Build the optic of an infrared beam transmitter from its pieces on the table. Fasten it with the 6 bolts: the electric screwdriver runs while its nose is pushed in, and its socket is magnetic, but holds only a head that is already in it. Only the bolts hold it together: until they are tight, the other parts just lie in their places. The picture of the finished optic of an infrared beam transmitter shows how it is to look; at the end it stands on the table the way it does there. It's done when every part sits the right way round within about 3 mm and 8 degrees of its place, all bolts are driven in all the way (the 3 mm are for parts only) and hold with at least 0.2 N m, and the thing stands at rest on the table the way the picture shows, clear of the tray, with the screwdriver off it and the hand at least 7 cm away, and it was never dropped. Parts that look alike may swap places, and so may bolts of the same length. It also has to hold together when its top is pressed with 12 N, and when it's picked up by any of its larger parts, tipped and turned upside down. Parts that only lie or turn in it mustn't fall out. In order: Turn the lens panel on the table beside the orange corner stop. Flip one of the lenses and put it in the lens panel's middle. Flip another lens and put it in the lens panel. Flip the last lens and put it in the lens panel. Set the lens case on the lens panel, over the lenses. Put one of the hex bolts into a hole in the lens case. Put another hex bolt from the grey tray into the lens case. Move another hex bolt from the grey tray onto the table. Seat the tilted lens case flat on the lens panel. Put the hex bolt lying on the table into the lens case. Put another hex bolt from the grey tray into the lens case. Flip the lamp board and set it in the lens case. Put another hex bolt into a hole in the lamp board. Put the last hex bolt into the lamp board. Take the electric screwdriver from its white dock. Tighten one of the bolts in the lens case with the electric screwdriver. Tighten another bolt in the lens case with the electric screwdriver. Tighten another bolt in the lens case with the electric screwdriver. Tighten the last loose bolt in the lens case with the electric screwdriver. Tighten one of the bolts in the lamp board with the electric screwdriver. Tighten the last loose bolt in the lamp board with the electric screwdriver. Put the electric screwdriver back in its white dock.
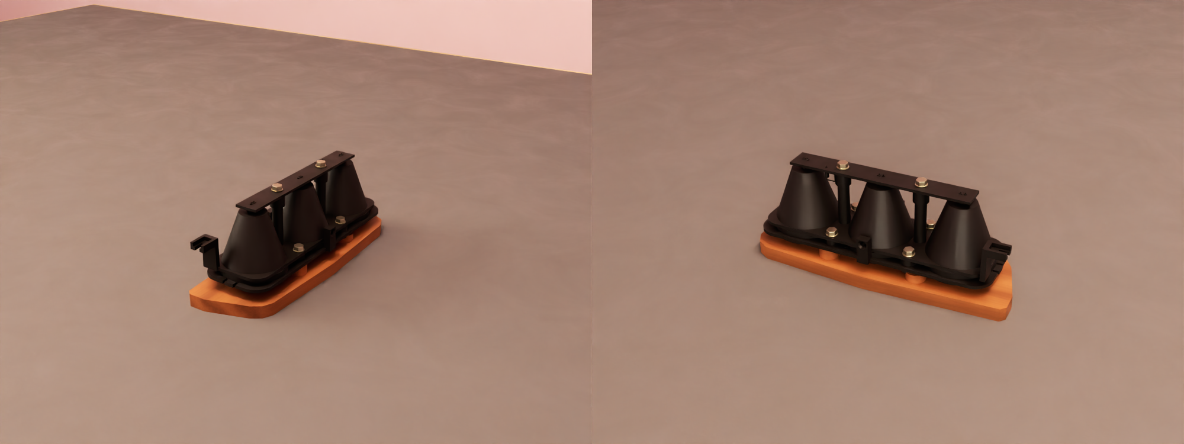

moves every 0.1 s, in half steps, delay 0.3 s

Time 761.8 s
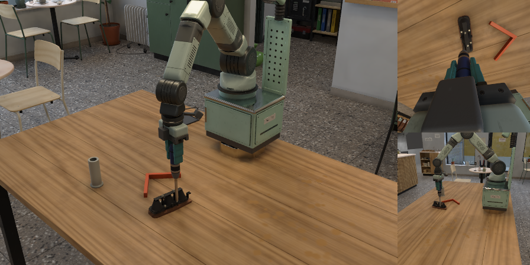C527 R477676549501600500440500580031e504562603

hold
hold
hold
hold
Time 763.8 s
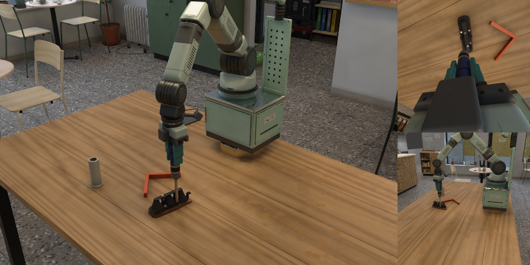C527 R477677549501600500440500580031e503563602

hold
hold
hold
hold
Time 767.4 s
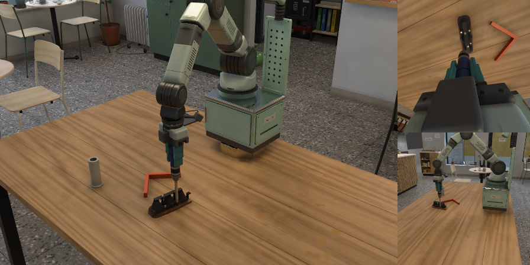C527 R477678549500600500440500580031e503563602

hold
hold
hold
hold
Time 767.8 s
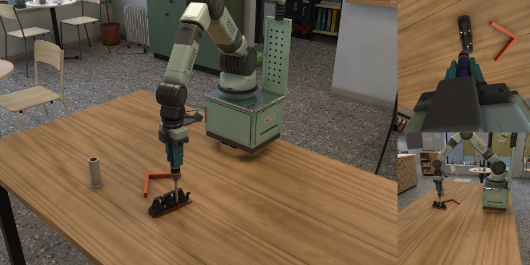C527 R477678549500600500440500580031e503563602

hold
hold
hold
hold
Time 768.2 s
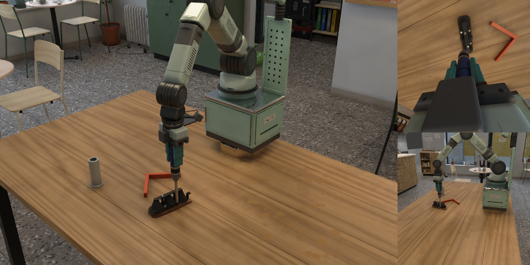C527 R477678549500600500440500580031e503563602

hold
hold
hold
hold
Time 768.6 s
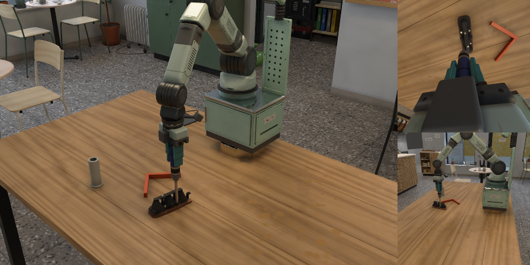C527 R477678549500600500440500580031e503563602

hold
hold
hold
hold
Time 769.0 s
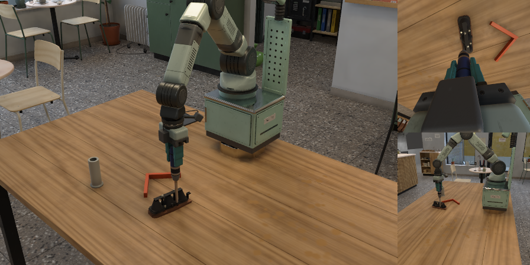C527 R477678549500600500440500580031e503563602

hold
hold
hold
hold
hold
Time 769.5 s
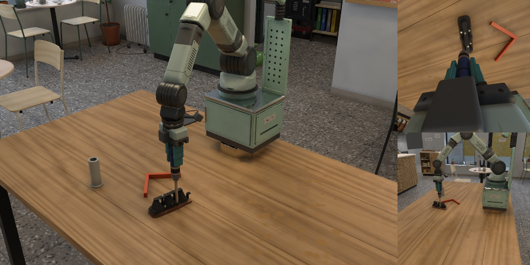C527 R477678549500600500440500580031e503563602

hold
hold
hold
hold
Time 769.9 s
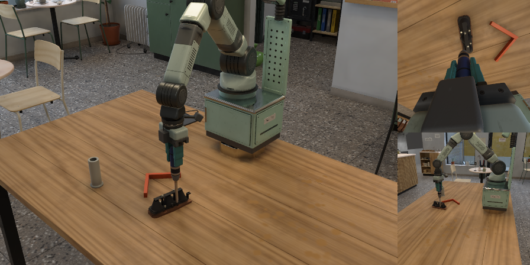C527 R477678549500600500440500580031e503563602

hold
hold
hold
hold
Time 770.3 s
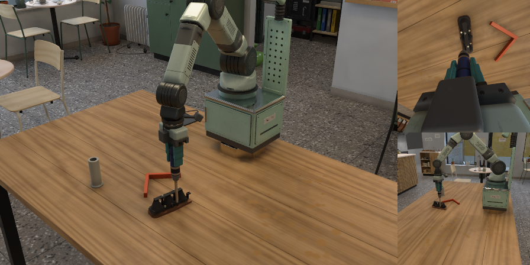C527 R477678549500600500440500580031e503563602

hold
hold
hold
hold
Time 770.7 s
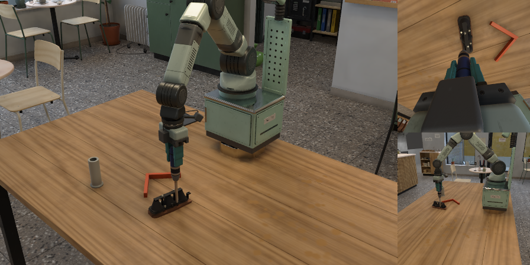C527 R477678549500600500440500580031e503563602

hold
hold
hold
hold
hold
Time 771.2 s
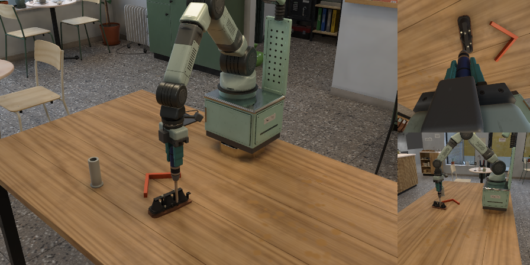C527 R477678549500600500440500580031e503563602

hold
hold
hold
hold
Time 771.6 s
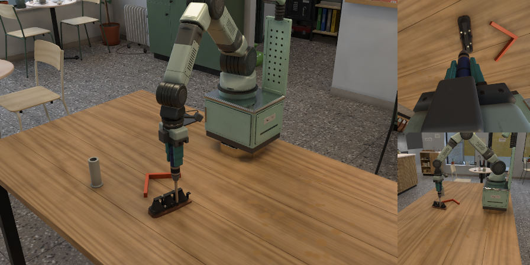C527 R477678549500600500440500580031e503563602

hold
hold
R500512502
R500510500
R500504500
